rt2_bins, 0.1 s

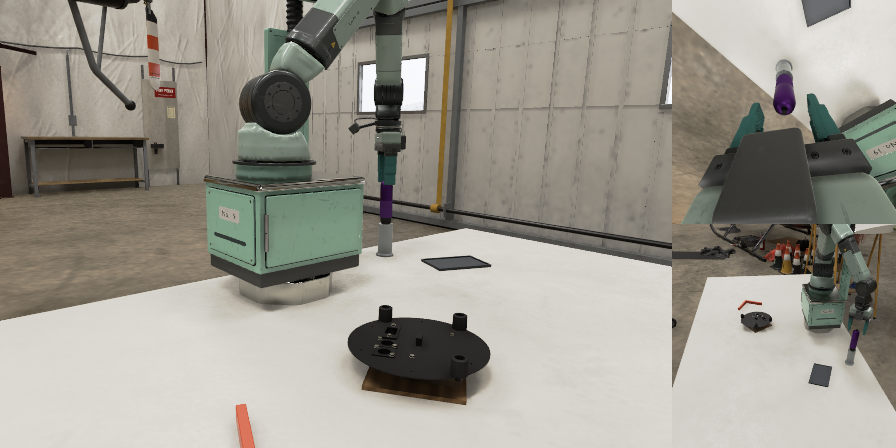R -81 381 968, 1 1 -100, 84 -55 0, 63. Camera 806 -572 1091, -74 65 -19, 66 75 2

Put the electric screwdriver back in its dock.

0 128 128 139 128 128 128 83
